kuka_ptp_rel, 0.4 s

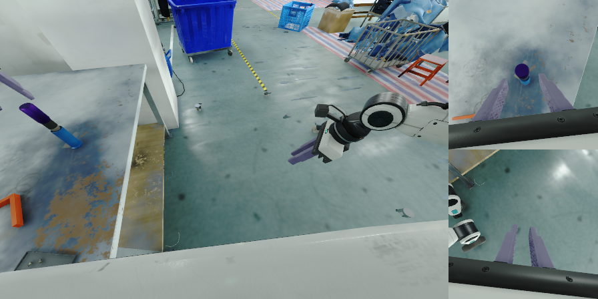R joints 64 80 -75 123 83 -64 -9, 404 -284 86, 21 27 -94, 78 -62 0, 24. L joints 71 57 -37 69 49 -95 31, 588 582 257, 38 27 -89, 58 -81 1, 66. Torso joints 330. Base. Head -6 54. Camera 143 -8 530, 59 -6 -81, -10 -99 0

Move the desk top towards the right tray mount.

R: PTP_REL {A1 0.27, A2 -2.21, A3 0.21, A4 -1.00, A5 -0.24, A6 -0.85, A7 -0.10}
L: PTP_REL {A1 -1.41, A2 2.31, A3 0.98, A4 1.45, A5 0.82, A6 -0.17, A7 0.32}
SET_base({forward 0.0, left 0.0, turn_left 2.05})
